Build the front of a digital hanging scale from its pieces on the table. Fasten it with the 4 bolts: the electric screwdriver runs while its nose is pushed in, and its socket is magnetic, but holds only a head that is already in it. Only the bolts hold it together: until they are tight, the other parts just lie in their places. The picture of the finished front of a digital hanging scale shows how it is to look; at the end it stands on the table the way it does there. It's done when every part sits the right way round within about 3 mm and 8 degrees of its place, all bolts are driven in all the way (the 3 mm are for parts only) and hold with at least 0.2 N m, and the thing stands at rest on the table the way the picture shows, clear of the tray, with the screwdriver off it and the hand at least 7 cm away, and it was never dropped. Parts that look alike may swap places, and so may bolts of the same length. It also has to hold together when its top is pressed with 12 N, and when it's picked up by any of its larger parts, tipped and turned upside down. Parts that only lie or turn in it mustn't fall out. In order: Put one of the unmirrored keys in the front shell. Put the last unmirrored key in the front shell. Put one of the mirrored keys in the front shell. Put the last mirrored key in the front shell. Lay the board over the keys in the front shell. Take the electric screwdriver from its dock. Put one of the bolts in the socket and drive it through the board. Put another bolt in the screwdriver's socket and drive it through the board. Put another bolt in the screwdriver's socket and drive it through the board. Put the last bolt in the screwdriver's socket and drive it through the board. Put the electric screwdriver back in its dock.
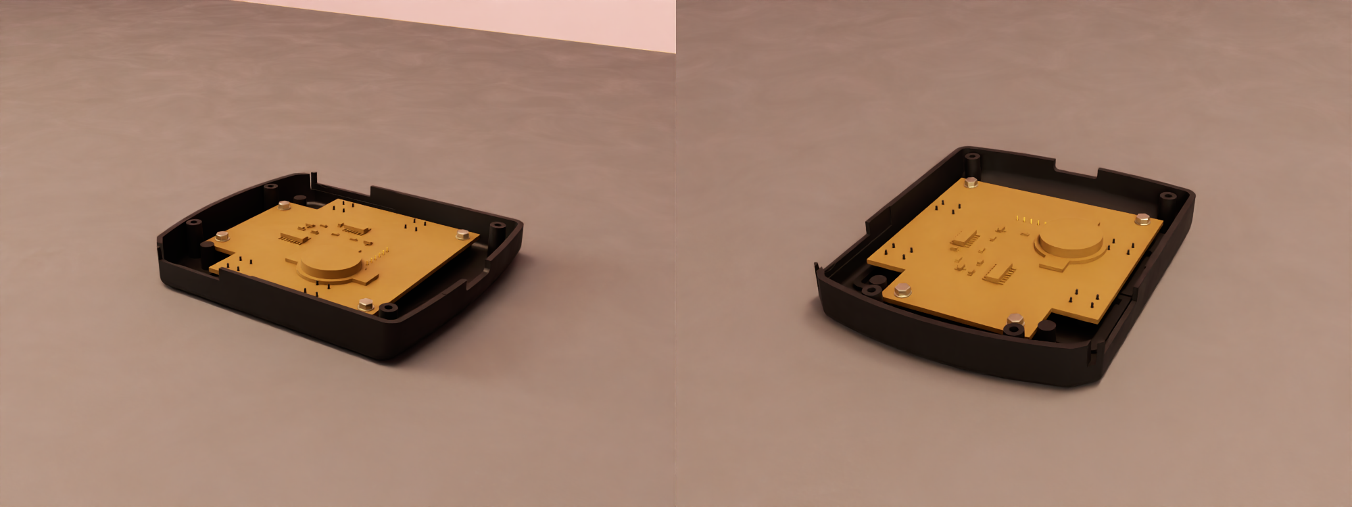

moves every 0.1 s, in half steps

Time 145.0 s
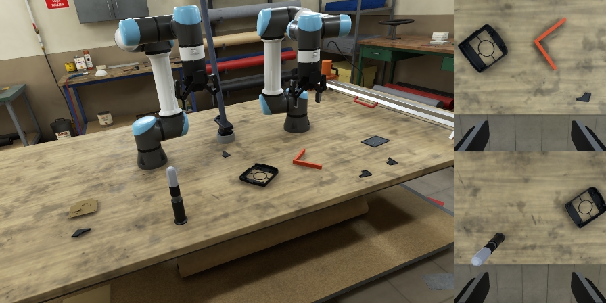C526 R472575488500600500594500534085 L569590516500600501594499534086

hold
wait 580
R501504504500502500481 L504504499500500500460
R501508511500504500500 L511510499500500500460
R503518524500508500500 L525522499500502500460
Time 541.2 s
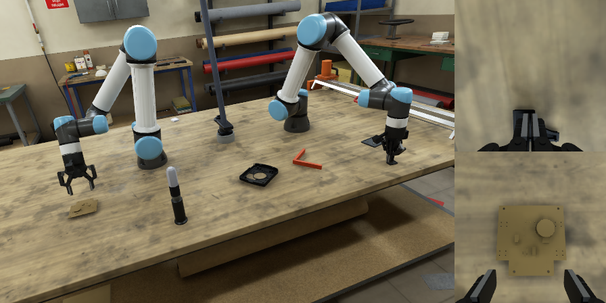C526 R338656500512593464405500468073 L664665531500600500478499598002

hold
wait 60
L501492498
L499480497
L492468498500502500500
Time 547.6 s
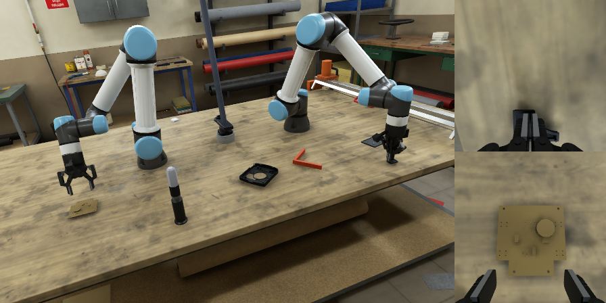C526 R338656500512593464405500468073 L664662531500600500478500598002

L484460499500508500500
L460470500502518501500
L435482499503528499500
L423494499501536498500
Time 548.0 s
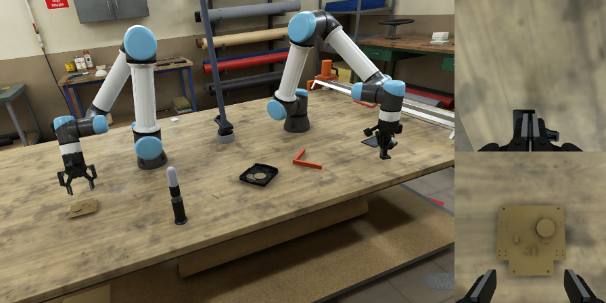C526 R338656500512593464405500468073 L654656530501600501494499600002

L420494496500538500500
L417494497502538501500
L416492499503538499500
L414494501500538500500
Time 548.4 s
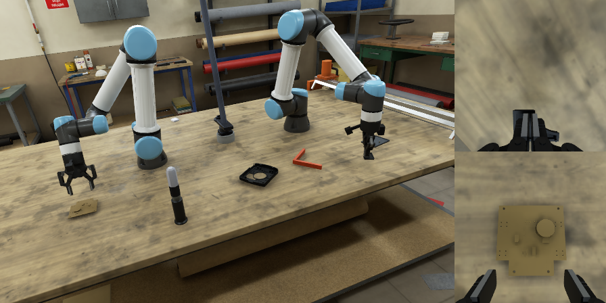C526 R338656500512593464405500468073 L636655530502600501524498597002

L415496499500536500500
L417494497502536501500
L417494497502538501500
L419494498502538501500
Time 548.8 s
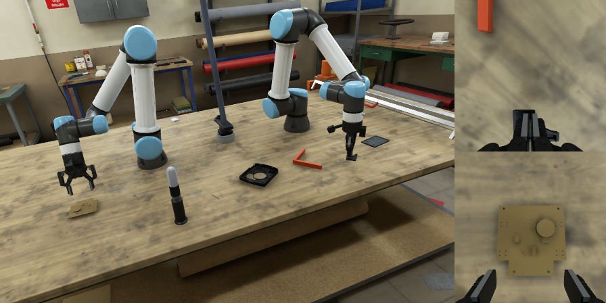C526 R338656500512593464405500468073 L620654530503600502546497589002

L420494496502538501500
L420494496502538501500
L419492498500538500500
L416494499500538500500
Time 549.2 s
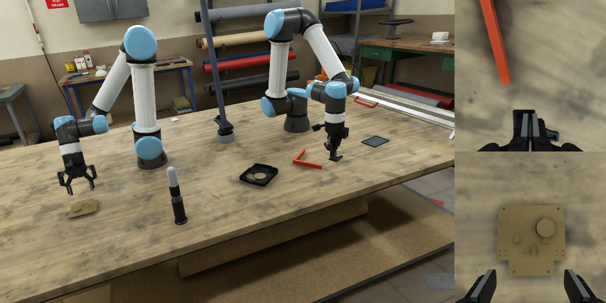C526 R338656500512593464405500468073 L600652529504600501572496569002

L417496497502538501500
L417496497502538501500
L416496499502536501500
L416496499502536501500
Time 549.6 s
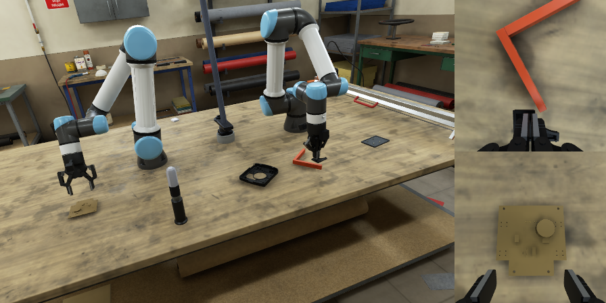C526 R338656500512593464405500468073 L584652529505600502587495549002

L416498501502538501500
L418500502502538501500
L418500500502538501500
L419500498502538501500
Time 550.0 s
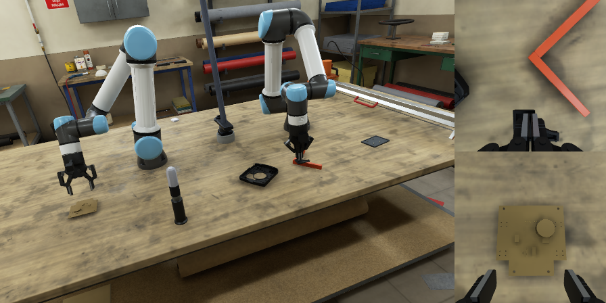C526 R338656500512593464405500468073 L564651529506600502598494519002

L421500499502538501500
L419502498504538501500
L418500496504536501500
L418500496502538501500
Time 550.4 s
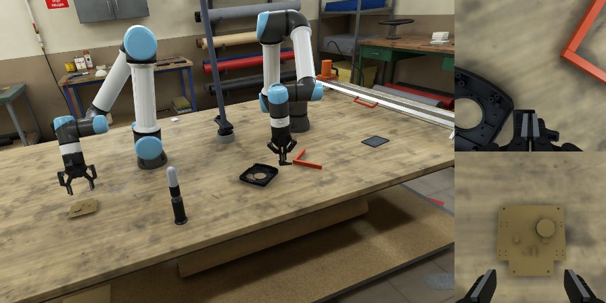C526 R338656500512593464405500468073 L546651528507600503599493490002

L420498496502538501500
L419498498502538501500
L416500501502538501500
L416502501502538501500
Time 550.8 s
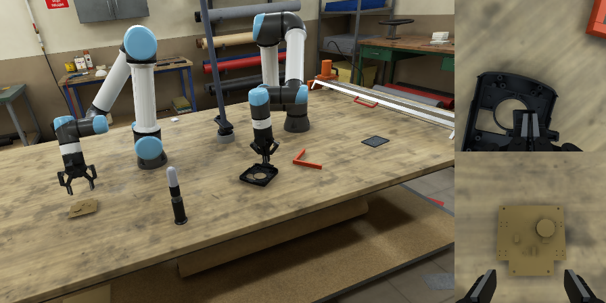C526 R338656500512593464405500468073 L528651528508600502592493462002

L417502497504536501500
L430510497504532501500
L449520497502524501500
L469528499500514500500
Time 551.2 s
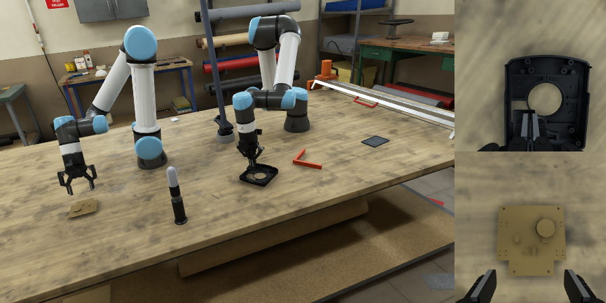C526 R338656500512593464405500468073 L515654527509600503582494443002

L487526500
L497518501
hold
L501500498
hold
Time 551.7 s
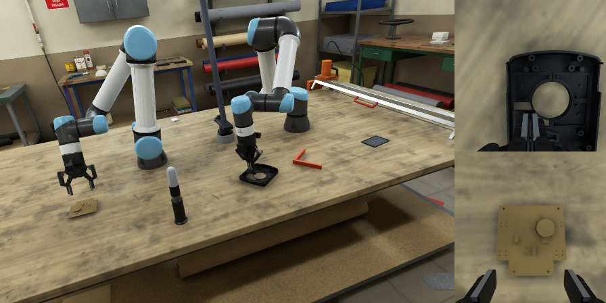C526 R338656500512593464405500468073 L514657528509600502582494442002

hold
hold
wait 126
L500504500
L499510502499502502500
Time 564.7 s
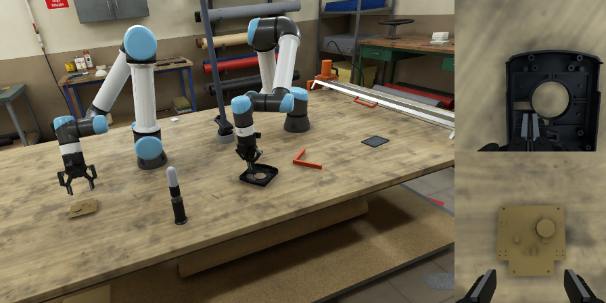C526 R338656500512593464405500468073 L514658527509600502582494443002

L499516502
L499520502497502501500
L499522502
L499520502
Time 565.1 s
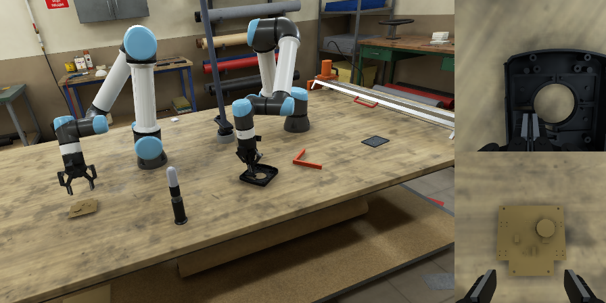C526 R338656500512593464405500468073 L514662528508600501581494441002

L500514500
L500510500
hold
hold
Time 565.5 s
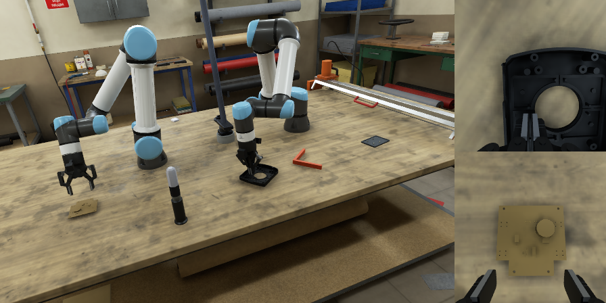C526 R338656500512593464405500468073 L514664528508600501581494441002

hold
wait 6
L498500499
L496500499
L496500499
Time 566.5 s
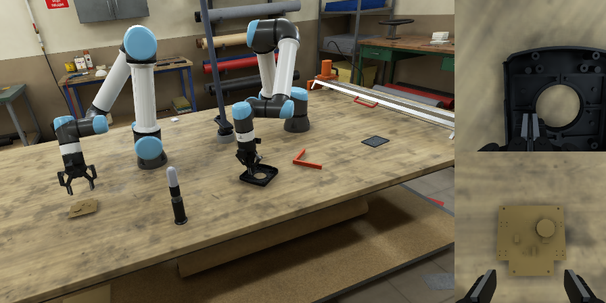C526 R338656500512593464405500468073 L513664528508600501581494441002

hold
L498500499
hold
hold
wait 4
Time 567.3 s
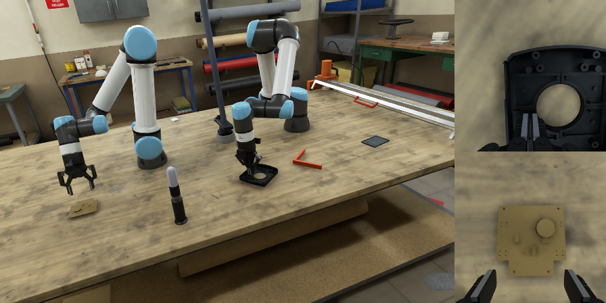C526 R338656500512593464405500468073 L513664528508600501581494441002

L500500500500500500514
L500500500500500500503
hold
hold
